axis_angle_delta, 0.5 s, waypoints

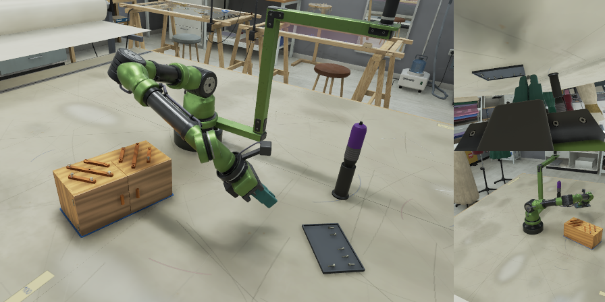R 257 386 841, -49 51 -71, -72 -69 0, 6. Camera 879 607 1348, -75 -42 -51, -52 85 6

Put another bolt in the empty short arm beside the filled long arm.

position: 3.4 -8.2 3.1; rotation: -0.60 -0.45 -0.65 18.8; gripper: 0.0
